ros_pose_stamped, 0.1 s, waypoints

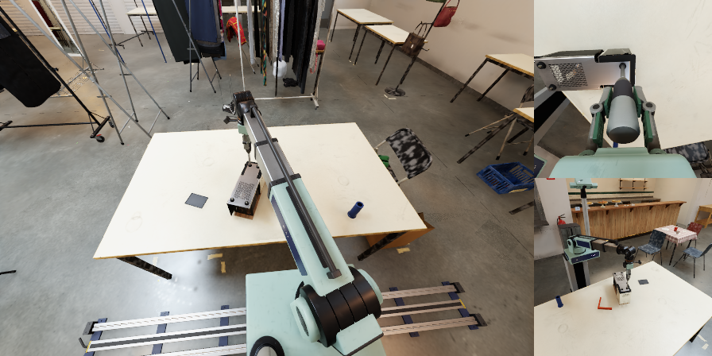R 736 199 1082, 1 0 -100, 94 -34 1, 34. Base. Camera 30 163 1678, 62 -5 -78, -9 -100 0
pose: {position: {x: 0.7357, y: 0.1991, z: 1.0816}, orientation: {x: 0.817, y: 0.576, z: 0.004, w: 0.002}}
gripper: {position: 0.0337}
base: {forward: 0.0000, left: 0.0000, turn_left: 0.000}

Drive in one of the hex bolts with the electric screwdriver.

pose: {position: {x: 0.7365, y: 0.1990, z: 1.0782}, orientation: {x: 0.820, y: 0.573, z: 0.000, w: -0.002}}
gripper: {position: 0.0002}
